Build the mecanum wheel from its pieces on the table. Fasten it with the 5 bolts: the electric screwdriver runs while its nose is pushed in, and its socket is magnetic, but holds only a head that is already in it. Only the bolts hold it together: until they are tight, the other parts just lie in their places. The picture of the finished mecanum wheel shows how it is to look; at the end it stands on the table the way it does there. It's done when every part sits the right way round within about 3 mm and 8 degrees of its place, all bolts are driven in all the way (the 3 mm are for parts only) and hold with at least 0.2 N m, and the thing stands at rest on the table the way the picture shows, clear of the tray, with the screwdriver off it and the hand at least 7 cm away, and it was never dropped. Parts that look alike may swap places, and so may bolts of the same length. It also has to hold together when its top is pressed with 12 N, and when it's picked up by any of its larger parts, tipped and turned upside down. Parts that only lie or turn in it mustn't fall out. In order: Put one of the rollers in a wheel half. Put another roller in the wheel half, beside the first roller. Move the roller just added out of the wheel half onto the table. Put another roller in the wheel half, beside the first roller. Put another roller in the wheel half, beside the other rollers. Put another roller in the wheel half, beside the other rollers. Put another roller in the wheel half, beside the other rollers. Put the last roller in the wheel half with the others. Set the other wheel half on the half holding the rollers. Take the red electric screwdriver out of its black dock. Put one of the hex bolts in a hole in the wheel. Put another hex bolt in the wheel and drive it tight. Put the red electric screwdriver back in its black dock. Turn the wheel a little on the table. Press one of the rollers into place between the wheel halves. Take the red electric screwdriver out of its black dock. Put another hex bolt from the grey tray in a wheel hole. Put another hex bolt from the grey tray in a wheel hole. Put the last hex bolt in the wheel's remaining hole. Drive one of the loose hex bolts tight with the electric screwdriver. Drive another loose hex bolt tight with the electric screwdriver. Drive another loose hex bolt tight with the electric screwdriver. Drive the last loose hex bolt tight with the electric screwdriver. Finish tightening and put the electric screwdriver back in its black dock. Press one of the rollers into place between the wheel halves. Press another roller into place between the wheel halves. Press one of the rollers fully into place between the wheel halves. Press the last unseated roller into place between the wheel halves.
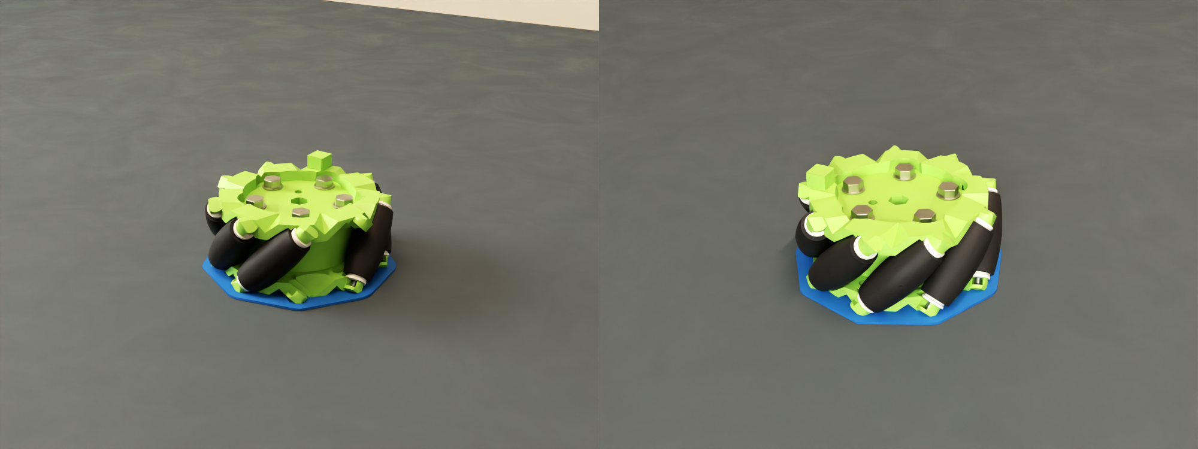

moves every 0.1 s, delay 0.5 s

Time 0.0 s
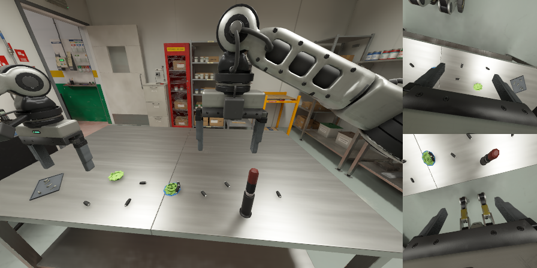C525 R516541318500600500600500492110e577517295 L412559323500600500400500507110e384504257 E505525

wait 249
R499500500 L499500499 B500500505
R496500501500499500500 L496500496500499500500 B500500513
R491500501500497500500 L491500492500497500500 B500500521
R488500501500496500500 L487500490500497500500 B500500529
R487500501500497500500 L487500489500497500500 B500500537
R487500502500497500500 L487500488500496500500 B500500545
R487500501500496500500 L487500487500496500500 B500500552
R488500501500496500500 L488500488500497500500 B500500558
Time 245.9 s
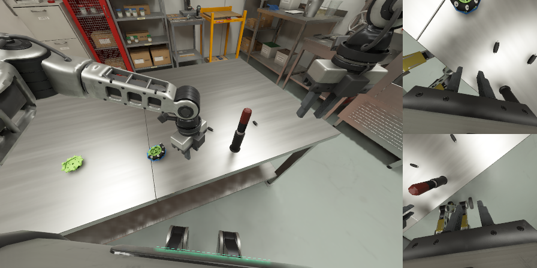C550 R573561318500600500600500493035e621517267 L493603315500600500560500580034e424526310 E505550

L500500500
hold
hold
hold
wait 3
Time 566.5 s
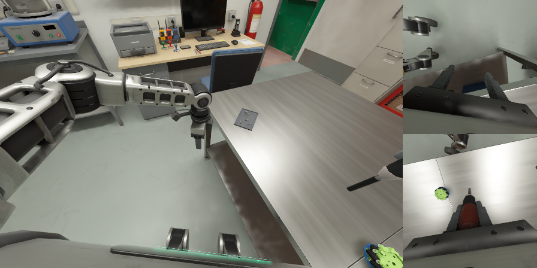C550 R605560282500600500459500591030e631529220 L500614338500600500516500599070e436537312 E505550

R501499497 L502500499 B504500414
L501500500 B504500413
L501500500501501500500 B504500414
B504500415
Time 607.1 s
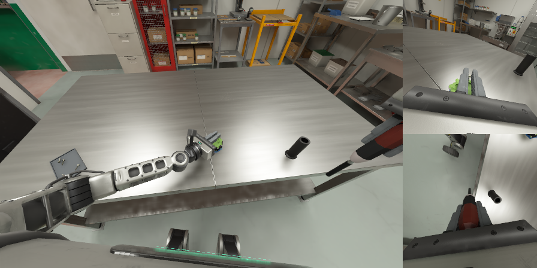C550 R597561294500600500449500586030e632526233 L520614348569513571572497430008e421588275 E505550

hold
hold
hold
L501500500
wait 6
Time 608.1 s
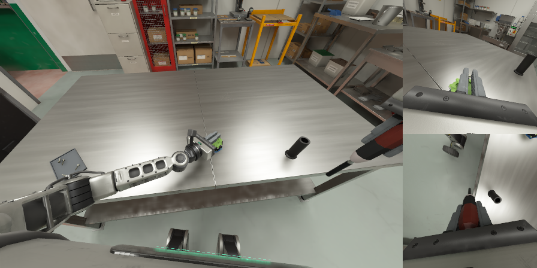C550 R597561294500600500449500586030e632526233 L520615348569513571572497430008e421588275 E505550

hold
hold
L500501500
L500503500
L500504499
L500503499
L500502499
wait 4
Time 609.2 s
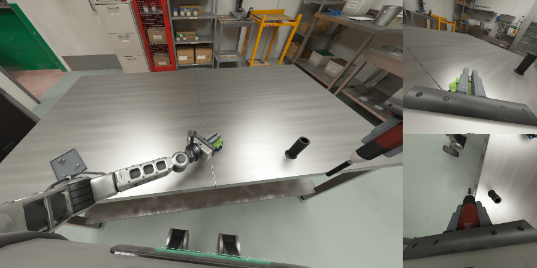C550 R597561294500600500449500586030e632526233 L520616348569513571572497430008e422589274 E505550

hold
hold
hold
L500501500
hold
L500502500
L500503500
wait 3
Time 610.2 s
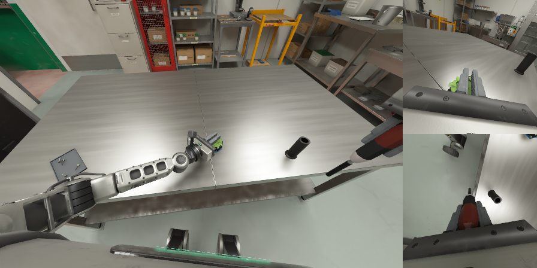C550 R597561294500600500449500586030e632526233 L520616348569513571572497430008e422589274 E505550

hold
hold
hold
hold
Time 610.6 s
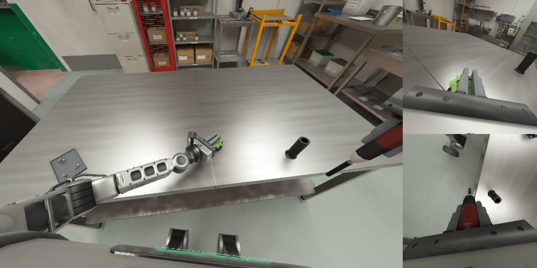C550 R597561294500600500449500586030e632526233 L520617348569513571572497430008e422590273 E505550

hold
L500500500500500499515
L500500500500500499507
hold
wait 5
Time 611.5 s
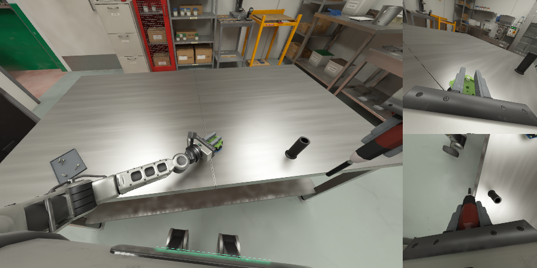C550 R597561294500600500449500586030e632526233 L520617348570513571572496430015e422590273 E505550

hold
hold
hold
hold
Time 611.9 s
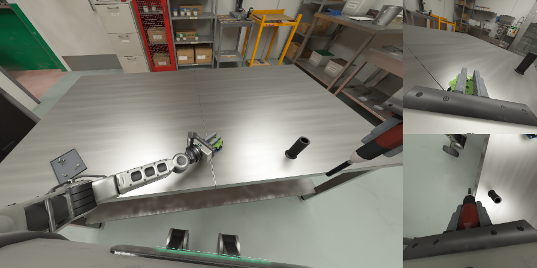C550 R597561294500600500449500586030e632526233 L520617348570513571572496430015e422590273 E505550

hold
hold
hold
hold
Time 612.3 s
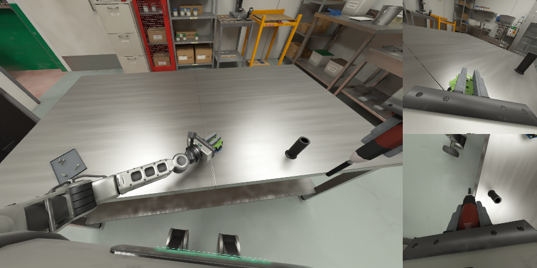C550 R597561294500600500449500586030e632526233 L520617348570513571572496430015e422590273 E505550

hold
hold
hold
hold
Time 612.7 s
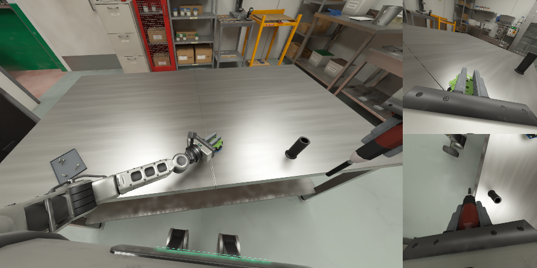C550 R597561294500600500449500586030e632526233 L520617348570513571572496430015e422590273 E505550

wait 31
L500497499
L500494500500500501500
L499489501502501502500
L497484503505501504504
L494482506511501508500
L490482510517501513500
L487484512524502518500e489486511
L485485514528503521500
